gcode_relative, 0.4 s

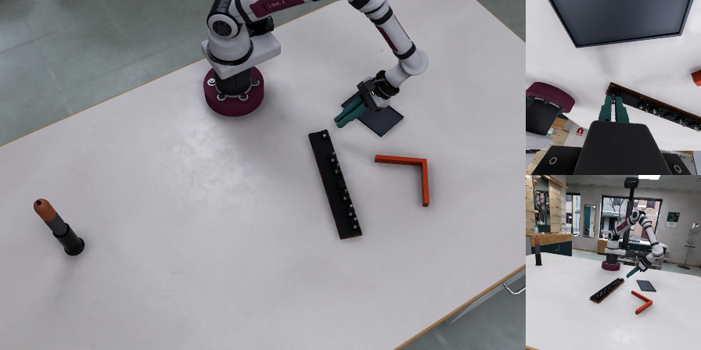R 271 173 61, -20 -60 -77, 98 -9 -18, 6. Camera 888 -409 1184, -44 25 -86, 50 86 -1

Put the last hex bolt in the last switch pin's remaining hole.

G91 G1 X-9.2 Y-14.7 Z-3.3 A-16.2 B-6.2 C5.0 S5.9
